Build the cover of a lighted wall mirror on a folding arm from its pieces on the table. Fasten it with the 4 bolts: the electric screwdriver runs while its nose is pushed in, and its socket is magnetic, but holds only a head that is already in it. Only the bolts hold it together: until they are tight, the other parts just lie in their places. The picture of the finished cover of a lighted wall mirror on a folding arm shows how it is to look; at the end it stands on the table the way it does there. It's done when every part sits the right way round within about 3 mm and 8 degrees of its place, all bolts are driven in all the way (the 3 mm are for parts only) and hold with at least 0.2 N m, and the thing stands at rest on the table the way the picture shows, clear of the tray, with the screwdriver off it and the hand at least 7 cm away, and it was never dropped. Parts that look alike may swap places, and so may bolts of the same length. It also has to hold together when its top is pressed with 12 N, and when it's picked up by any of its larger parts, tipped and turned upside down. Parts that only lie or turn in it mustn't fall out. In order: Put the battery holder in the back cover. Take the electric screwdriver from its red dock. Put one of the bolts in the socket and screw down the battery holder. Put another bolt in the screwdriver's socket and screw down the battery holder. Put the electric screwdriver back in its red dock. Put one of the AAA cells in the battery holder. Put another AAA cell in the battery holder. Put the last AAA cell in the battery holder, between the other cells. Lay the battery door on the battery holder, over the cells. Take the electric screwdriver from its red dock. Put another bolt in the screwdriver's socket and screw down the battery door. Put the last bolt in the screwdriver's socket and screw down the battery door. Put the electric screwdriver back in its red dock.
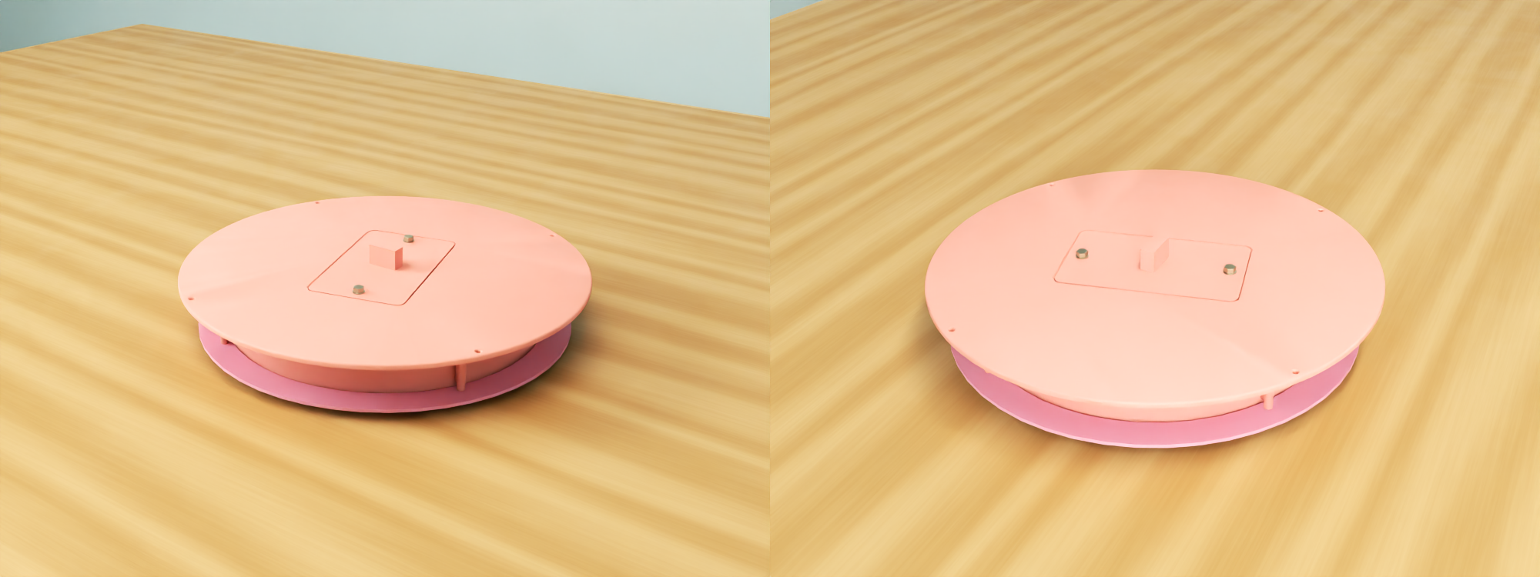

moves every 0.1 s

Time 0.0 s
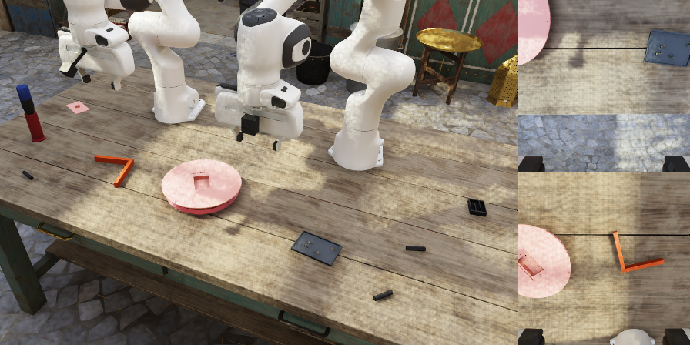C536 R402624512499600500408499539080e421546628 L502638467500600500592500460080e576547552

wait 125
L501500500500500500494
L506502501500501500500
L514504502500503500500
L525508503500506500500
L535511504500509500500
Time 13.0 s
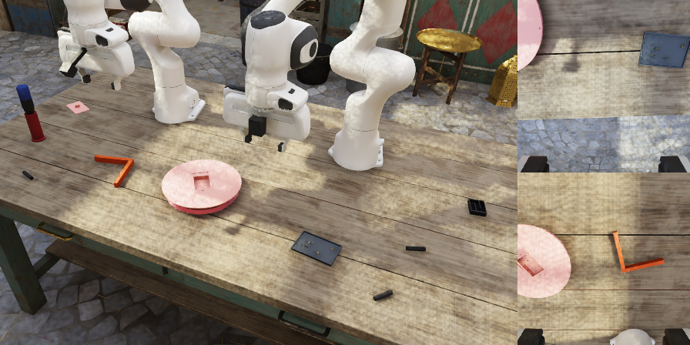C536 R402624512499600500408499539080e421546628 L508640467500600500590500456074e578547555

L544513504500511500500
L549513504500512500500
L551516502500512500500
L551518501500512500500
L551519499500511499500
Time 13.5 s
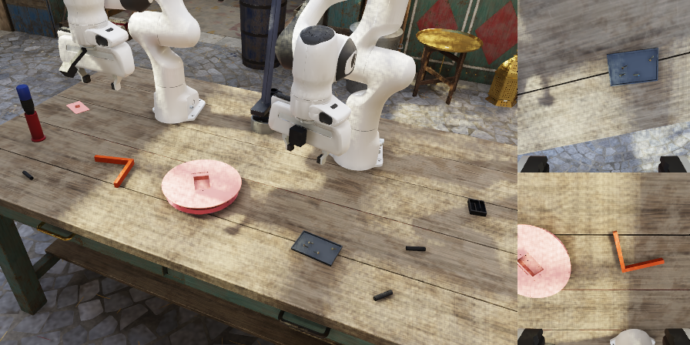C536 R402624512499600500408499539080e421546628 L533648469500600500578500437074e587546563

L551518497500511499500
L550517496500512500500
L550516494500512500500
L550515493500511499500
L551515492500511499500
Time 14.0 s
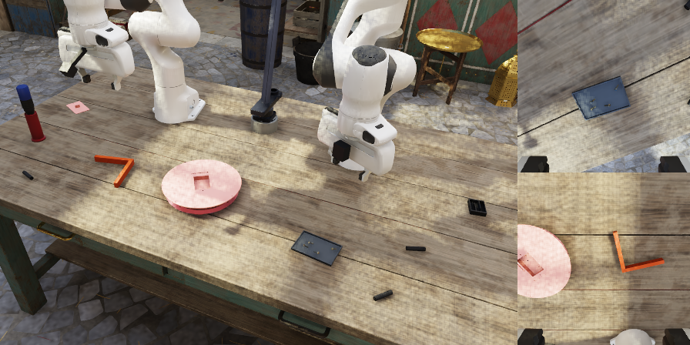C536 R402624512499600500408499539080e421546628 L557656467500600500563500422074e592547565

L550516492500512500500
L549516494500512500500
L549516498499511499500
L550515502499511499500
L552515504500512499500
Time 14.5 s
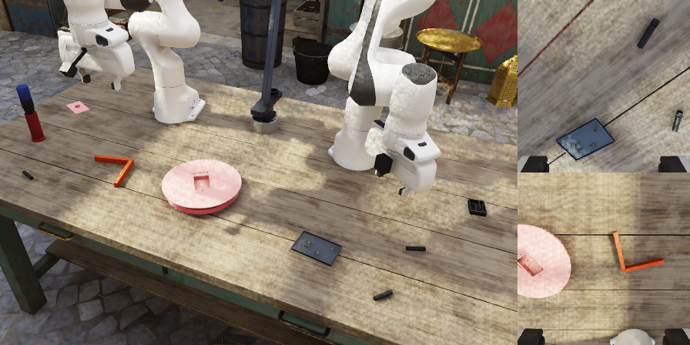C536 R402624512499600500408499539080e421546628 L586665465500600500542500409074e594547562

L553514506500512499500
L552515508500511500500
L552514510500511500500
L552515512500511499500
L552514515500512499500
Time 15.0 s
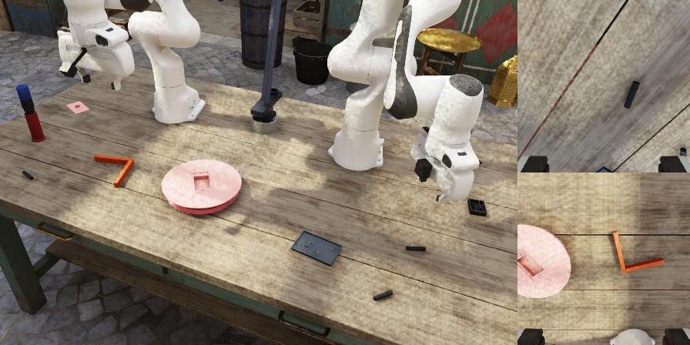C536 R402624512499600500408499539080e421546628 L614673470500600500520501402074e597547558

L550514518500512499500
L548514520499511499500
L547515523500511499500
L545516524500511500500
L544517526500512500500
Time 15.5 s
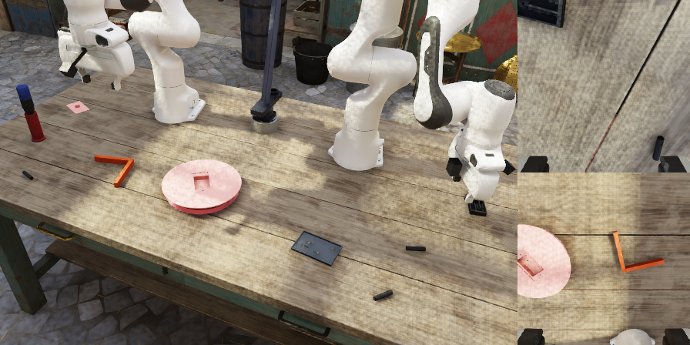C536 R402624512499600500408499539080e421546628 L639680482499600500497500400074e599548553

L543518528500512499500
L542518529500511499500
L540519528501510499500
L532520522501508499500
L522522515501506499500
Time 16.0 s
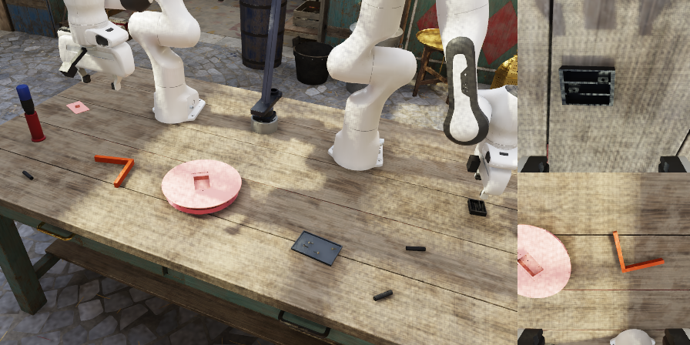C536 R402624512499600500408499539080e421546628 L660690496499600500476500403074e598552536

L512520507500503499500
L504517503500501499500
L501509500
hold
hold
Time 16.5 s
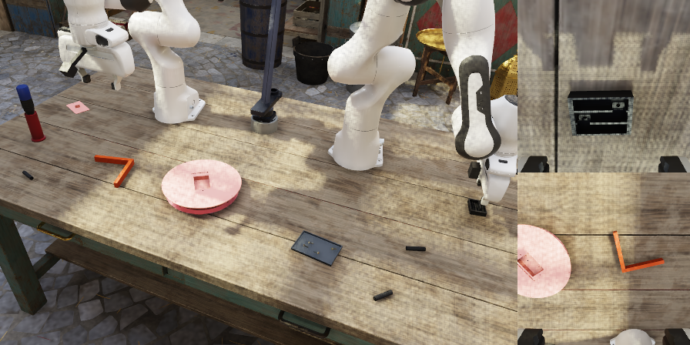C536 R402624512499600500408499539080e421546628 L663697498500600500473500404074e601556527

hold
hold
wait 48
L500502500500500500503
L501506500
L502512501501500500497
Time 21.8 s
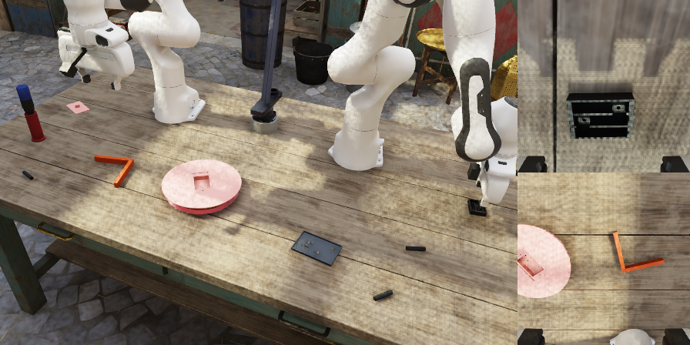C536 R402624512499600500408499539080e421546628 L663698498500600500474500404077e601557525

L502518501501499500500
L502521501500499500500
L501516501
L501510500
L501507500500499500500
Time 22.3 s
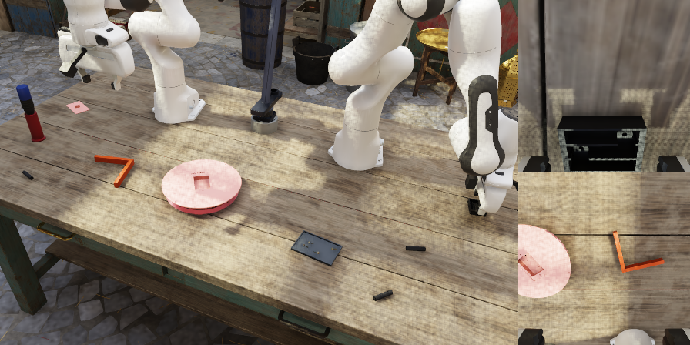C536 R402624512499600500408499539080e421546628 L664706499500600501474501403072e605562518

L500507501
L500506500
L500504500
L500502500
L500500499500500500495
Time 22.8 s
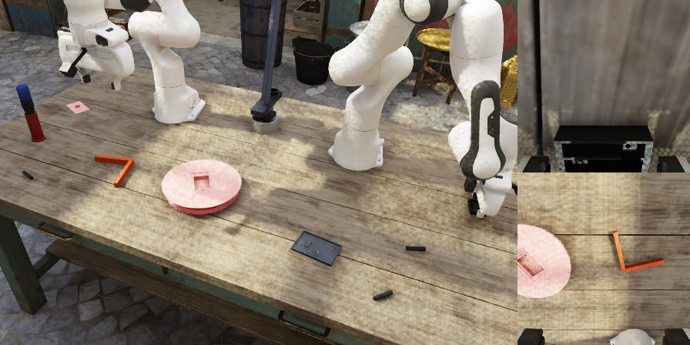C536 R402624512499600500408499539080e421546628 L664709499500600501475501403072e607564516

L500500500
L500500500500500500495
hold
L500500500500500500495
hold
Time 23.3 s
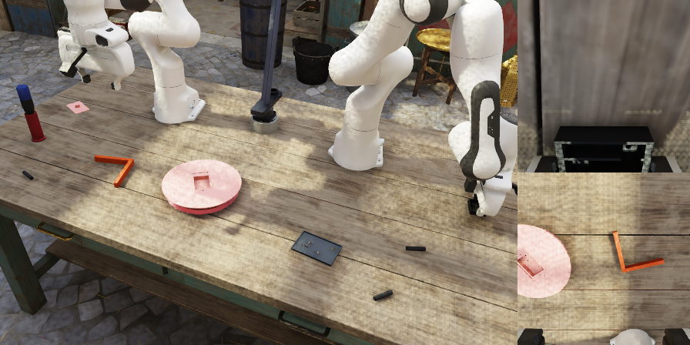C536 R402624512499600500408499539080e421546628 L664709499500600501475501403058e607564516

L500500500500500500495
hold
L500500500500500500495
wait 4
Le528493528
hold
hold
R500500500 L500500499
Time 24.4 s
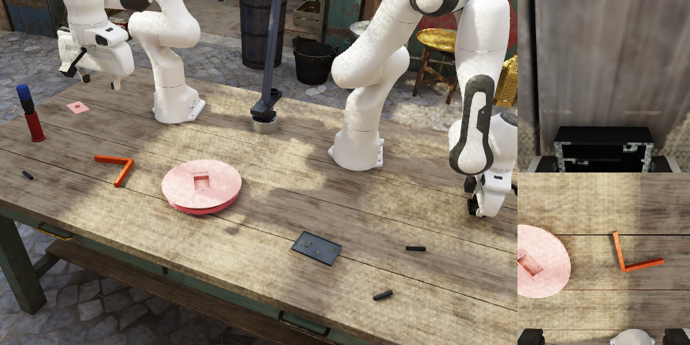C536 R401624512499600500408499539080e421546628 L664709498500600501475501403058e613562523

R500500500 L501500501499500500500
R500500500
L500500500
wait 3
R499500501500500500482 L500499500
R496501504500499500500 L499493500
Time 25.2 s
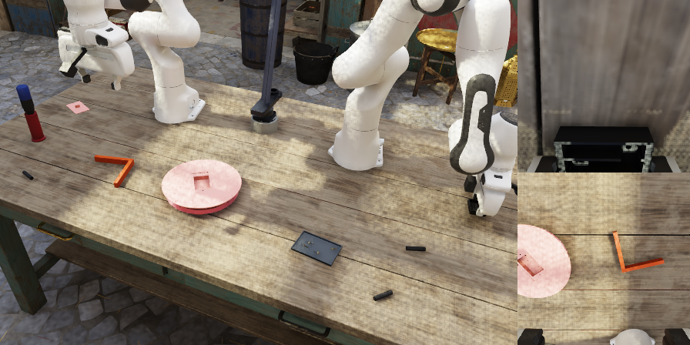C536 R402624512499600500408499539080e421546628 L664709499500600501475500403058e614562523

R490503508500497500500 L497486497
R480506515500495500500 L489479491500499500500
R471509522500494500500 L479477484
R465509528500492500500 L468481475500498500500
R464509531500491500500 L459490471500497500500
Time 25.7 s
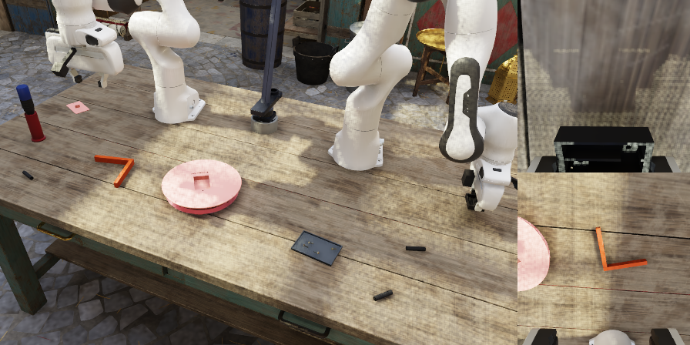C536 R392627519499600500405499531062e421546633 L658700494500600500476500403058e604556529

R463509531500491500500 L456496470500497500500
R462511530500491500500 L456496472500497500500
R462512530500491500500 L454494475500497500500
R461512531500491501500 L451493477500498500500
R460510532500491501500 L451494481500498501500
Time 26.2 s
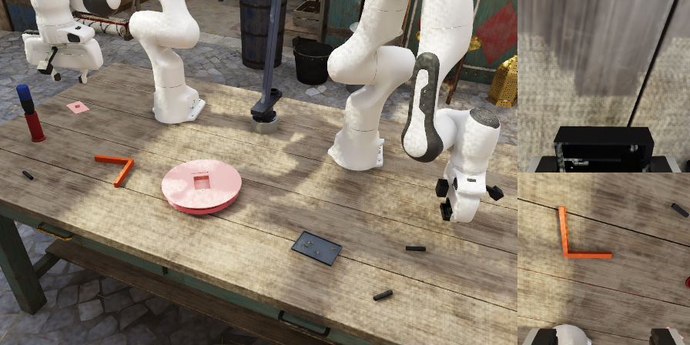C536 R369633537500600500401500512062e420547640 L631696478501600501483501401058e594553530

R459510533500491500500 L450496484500497501500
R459511533500491500500 L449496487499497501500
R461512533501491501500 L447497491499497500500
R462512533501491501500 L447497495500497501500
R462511532500492500500 L447496497500498501500
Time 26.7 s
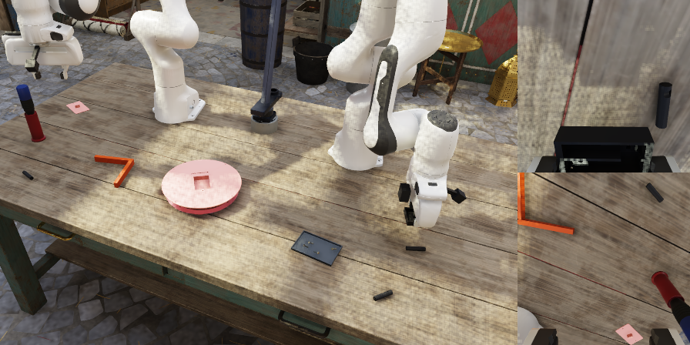C536 R348639554500600500400500494062e418547643 L604695471500600501490501401058e587551533

R461511533500492500500 L447497499500498501500
R461511532500491501500 L446498500500497500500
R461512531500491501500 L446499499500497500500
R461513529500491501500 L446499499500498501500
R460513529500491500500 L447498501500498501500
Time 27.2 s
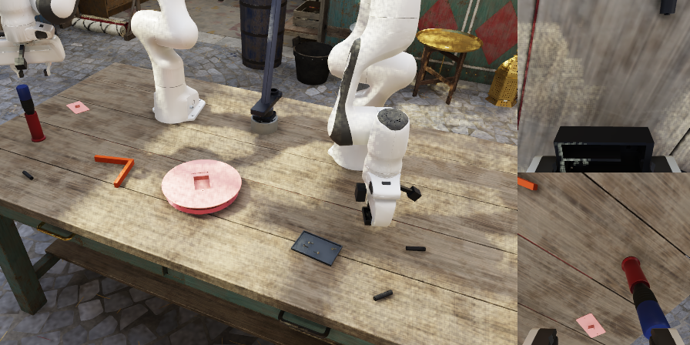C536 R329644569500600500402500478062e413547640 L578694471501600501495501400058e580551535

R462513529501492500500 L448497504500497501500
R465512528500493501500 L448496508500497501500
R470511525500493501500 L448495512500497501500
R477508518500495501500 L449494515500497500500
R486505510 L450495518500498500500
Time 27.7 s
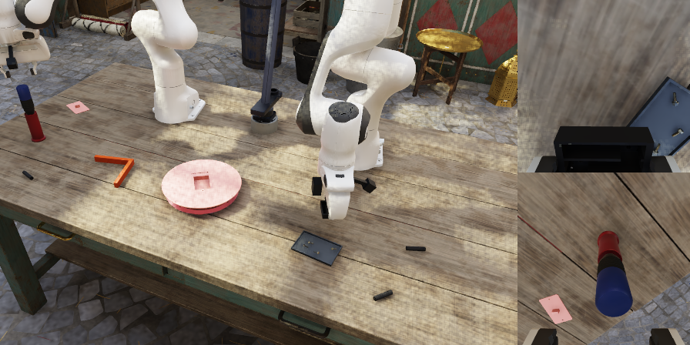C536 R311651584500600500407500463062e406547633 L551692474500600500501500400058e574551539

R493502504500499501500 L452497522500498501500
L453497526500497501500
L455497529500497501500
L456496531500498501500
L458496531501498500500
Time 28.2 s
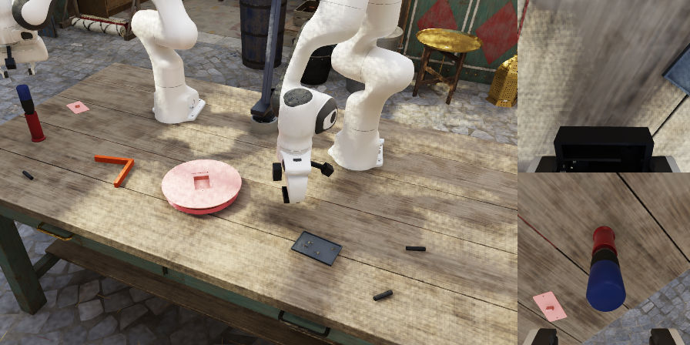C536 R308652585499600500408499462062e405548632 L523690489500600500507500400058e569550543

L458496530501497500500
L457496529501497500500
L454496528500497501500
L452496526500497501500
L451496522500498501500
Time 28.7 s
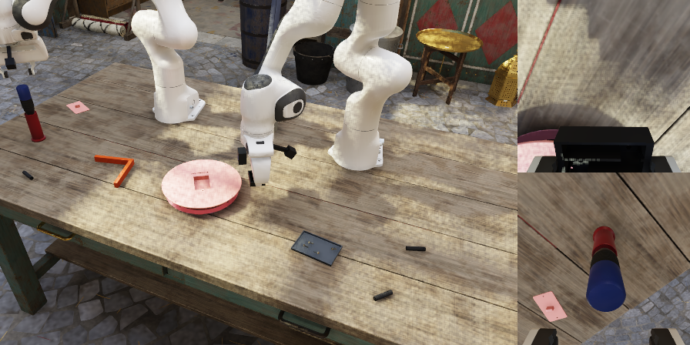C536 R308652585499600500408499462062e405548632 L502688503500600500513500401058e562551546

L452494518501498500500e480506502
L452494515501497500500
L450495514500497500500
L450497513499497501500
L453501512499498501500
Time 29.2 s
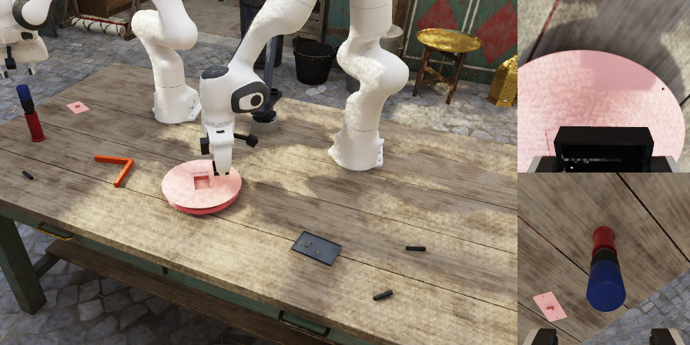C536 R308652585499600500407499462062e405548632 L473686512501600500519500402058e551556546

L462506509500498501500
L477510505
L490510501
L498507500
hold
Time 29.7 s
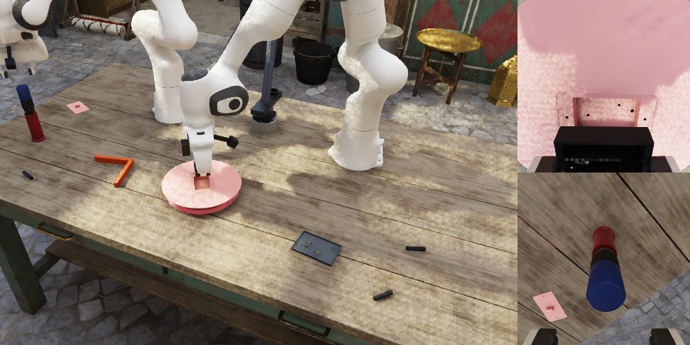C536 R308652585499600500407499462062e405548632 L462690515500600500521500402058e543560544

hold
hold
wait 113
L500501499500500500490
L499504499
L498510498500501500500
